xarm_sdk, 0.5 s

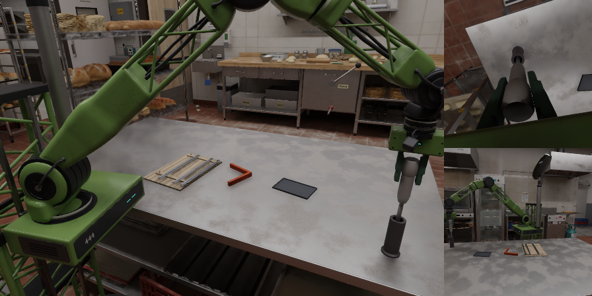R 969 182 225, 0 0 -100, -98 20 0, 34. Base. Camera 701 -578 601, -25 89 -38, 96 26 -3
arm.set_servo_cartesian([968.8, 181.8, 224.7, -179.9, -0.1, -101.5])
arm.set_gripper_position(282)
base.move(0.0, 0.0, 0.0)

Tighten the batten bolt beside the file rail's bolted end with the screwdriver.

arm.set_servo_cartesian([969.4, 181.3, 288.3, -179.9, 0.0, -101.5])
arm.set_gripper_position(81)
